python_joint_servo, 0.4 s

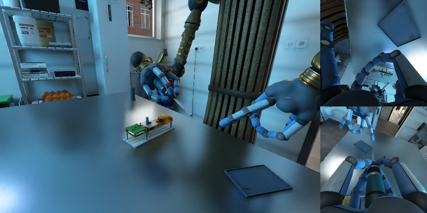R joints 41 12 -59 100 70 -79 51, 581 101 210, 1 90 -43, 89 -21 -41, 24, tips 0 -21 178, 21 1 178, -2 23 178, -22 -1 177. L joints 98 64 -116 113 84 -70 -98, 439 362 133, -1 -49 -87, 42 79 -45, 0, tips 0 9 163, 134 0 166, 0 -10 164, -134 0 167. Torso joints 474. Base. Camera 945 519 345, -57 -76 -32, -80 60 1
right.servo_j([0.713, 0.210, -1.023, 1.748, 1.216, -1.381, 0.896])
right.gripper.move(0.024)
right.move_thumb(0.000, -0.021, 0.178)
right.move_index(0.021, 0.001, 0.178)
right.move_middle(-0.002, 0.023, 0.178)
right.move_ring(-0.022, -0.001, 0.177)
left.servo_j([1.715, 1.115, -2.019, 1.981, 1.469, -1.215, -1.713])
left.gripper.move(0.000)
left.move_thumb(0.000, 0.009, 0.163)
left.move_index(0.134, 0.000, 0.166)
left.move_middle(0.000, -0.010, 0.164)
left.move_ring(-0.134, 0.000, 0.167)
torso.move(0.474)
base.move(0.000, 0.000, 0.000)

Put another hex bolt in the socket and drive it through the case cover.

right.servo_j([0.683, 0.162, -0.966, 1.602, 1.464, -1.297, 0.839])
right.gripper.move(0.009)
right.move_thumb(0.003, 0.007, 0.159)
right.move_index(-0.019, 0.001, 0.148)
right.move_middle(0.000, -0.016, 0.149)
right.move_ring(0.015, 0.001, 0.150)
left.servo_j([1.698, 1.059, -1.975, 1.871, 1.618, -1.231, -1.585])
left.move_thumb(0.000, 0.007, 0.162)
left.move_index(0.135, 0.000, 0.167)
left.move_middle(0.000, -0.007, 0.162)
